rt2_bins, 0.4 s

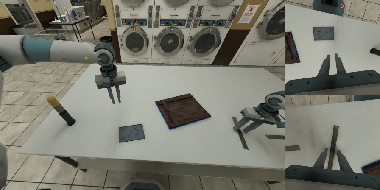R 473 -570 19, 0 0 -100, 23 97 0, 42. L 522 169 180, 0 0 -100, -34 94 0, 21. Base. Camera 137 3 605, 72 4 -70, 5 -100 0

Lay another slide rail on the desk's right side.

0 128 128 128 128 128 128 255 128 128 128 128 128 128 213 128 128 128
